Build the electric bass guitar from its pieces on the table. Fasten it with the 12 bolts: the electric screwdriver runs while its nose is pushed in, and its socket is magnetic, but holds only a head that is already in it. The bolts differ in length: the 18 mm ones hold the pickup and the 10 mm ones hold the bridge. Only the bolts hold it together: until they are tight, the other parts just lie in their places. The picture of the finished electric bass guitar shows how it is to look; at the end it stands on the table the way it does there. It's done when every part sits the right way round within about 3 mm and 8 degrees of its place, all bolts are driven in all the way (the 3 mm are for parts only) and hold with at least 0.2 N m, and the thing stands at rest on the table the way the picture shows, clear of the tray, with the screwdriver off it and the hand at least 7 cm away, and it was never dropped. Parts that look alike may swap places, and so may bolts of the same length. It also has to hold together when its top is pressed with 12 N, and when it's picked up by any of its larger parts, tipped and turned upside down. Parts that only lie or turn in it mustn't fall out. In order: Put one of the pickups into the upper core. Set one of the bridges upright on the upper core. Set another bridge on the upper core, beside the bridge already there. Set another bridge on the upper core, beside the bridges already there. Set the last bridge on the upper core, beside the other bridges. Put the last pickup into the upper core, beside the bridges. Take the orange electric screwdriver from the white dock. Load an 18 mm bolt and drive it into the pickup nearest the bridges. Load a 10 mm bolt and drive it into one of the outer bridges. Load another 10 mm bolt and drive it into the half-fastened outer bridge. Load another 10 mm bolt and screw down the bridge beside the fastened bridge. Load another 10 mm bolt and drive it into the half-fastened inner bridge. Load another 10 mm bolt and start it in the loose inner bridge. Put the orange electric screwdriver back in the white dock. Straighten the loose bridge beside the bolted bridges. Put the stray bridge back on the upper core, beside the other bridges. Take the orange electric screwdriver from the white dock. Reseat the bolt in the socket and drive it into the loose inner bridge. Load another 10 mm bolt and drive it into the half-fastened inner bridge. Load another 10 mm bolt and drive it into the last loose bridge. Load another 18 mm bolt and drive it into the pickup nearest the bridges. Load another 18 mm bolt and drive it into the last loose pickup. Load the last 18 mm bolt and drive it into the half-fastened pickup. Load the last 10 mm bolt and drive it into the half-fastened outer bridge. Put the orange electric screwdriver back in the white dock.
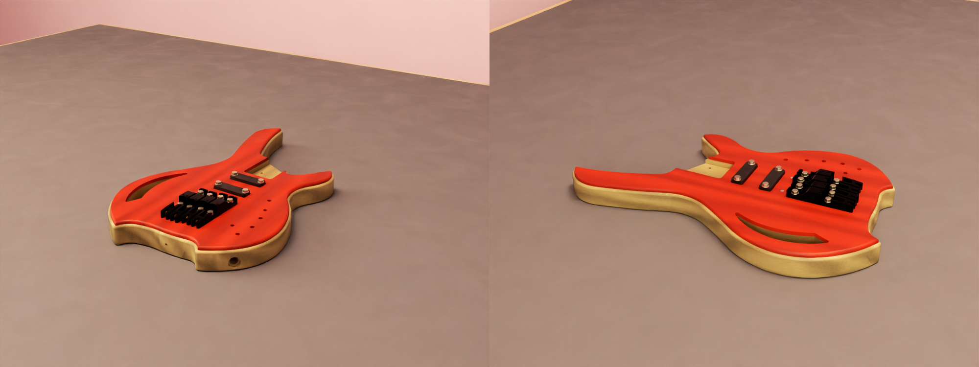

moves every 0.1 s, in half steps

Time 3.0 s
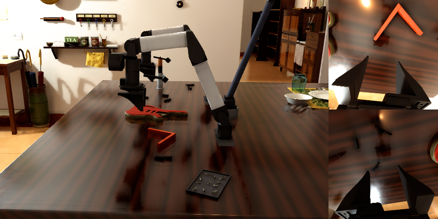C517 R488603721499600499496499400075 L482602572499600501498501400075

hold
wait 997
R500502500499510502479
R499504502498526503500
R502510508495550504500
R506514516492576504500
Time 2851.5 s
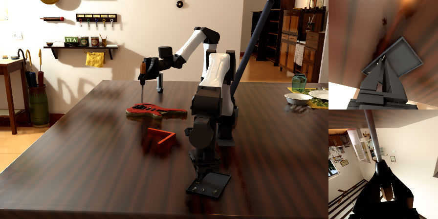C517 R472587650432506427574505433027 L532628474499600498599502517010

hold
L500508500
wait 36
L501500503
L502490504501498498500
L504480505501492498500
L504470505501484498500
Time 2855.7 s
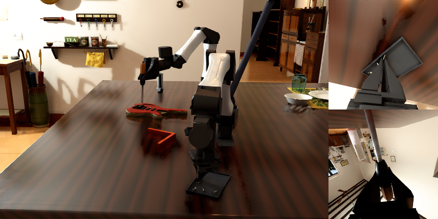C517 R472587650432506427574505433027 L532627474499600498598501518006

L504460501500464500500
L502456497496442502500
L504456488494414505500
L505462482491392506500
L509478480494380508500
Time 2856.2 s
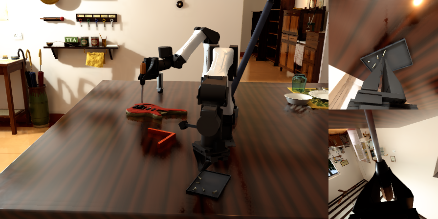C517 R472587650432506427574505433027 L533620473498600494586505551005

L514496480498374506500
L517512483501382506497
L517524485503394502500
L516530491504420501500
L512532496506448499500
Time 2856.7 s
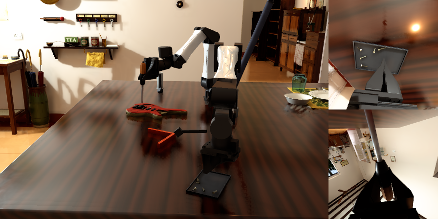C517 R472587650432506427574505433027 L536623473500600498541502591000

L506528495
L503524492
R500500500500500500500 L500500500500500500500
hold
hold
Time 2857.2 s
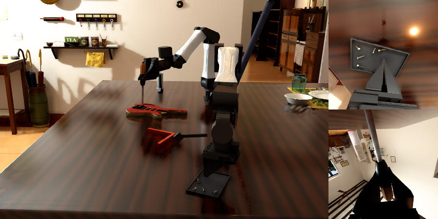C517 R473588650432508427574505433027 L537625473500600499535501594000

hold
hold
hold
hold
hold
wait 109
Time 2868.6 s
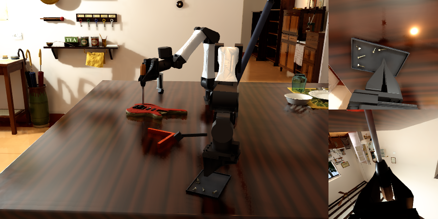C517 R473589650432509427574504433027 L537625473500600499535501594000

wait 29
L501496503500504500500
L500490507503514499500
L498480510504530498514
L491472506504550498500
L486470500504568498500
L478484492507574497500
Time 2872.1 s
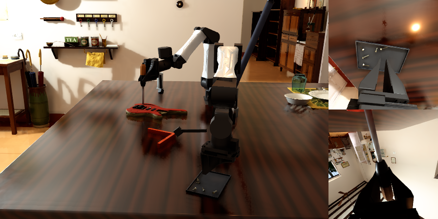C517 R473589650432509427574504433027 L535621472499600497549503587014

L477502487507570497500
L482522487507554497500
L490532490505536496500
L495530497
L500524500
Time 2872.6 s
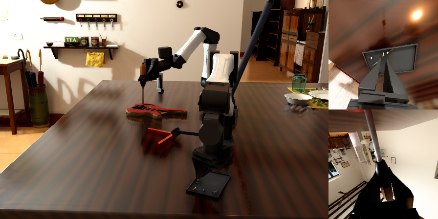C517 R473589650432509427574504433027 L531624468500600499573501569014

hold
hold
hold
hold
hold
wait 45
